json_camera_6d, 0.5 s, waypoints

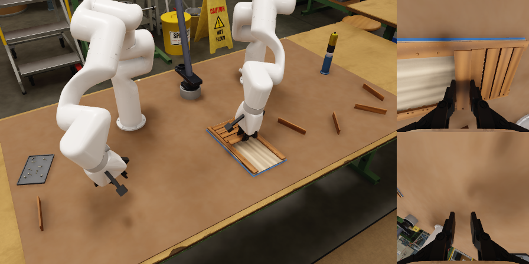R -259 143 1082, 20 42 88, -77 63 -13, 28. L 179 5 1325, -12 63 77, -51 -70 50, 24. Camera 900, -1 -77 -64
{"right": {"position": [-0.259, 0.143, 1.082], "rotation": [0.607, 0.653, -0.452, -0.769, 0.627, -0.127], "gripper": 0.028}, "left": {"position": [0.179, 0.005, 1.325], "rotation": [-0.850, 0.335, -0.407, -0.513, -0.701, 0.495], "gripper": 0.024}}

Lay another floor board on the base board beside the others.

{"right": {"position": [-0.431, 0.167, 1.078], "rotation": [0.397, 0.583, -0.709, -0.918, 0.256, -0.303], "gripper": 0.028}, "left": {"position": [0.179, 0.005, 1.325], "rotation": [-0.850, 0.336, -0.407, -0.514, -0.701, 0.495], "gripper": 0.018}}
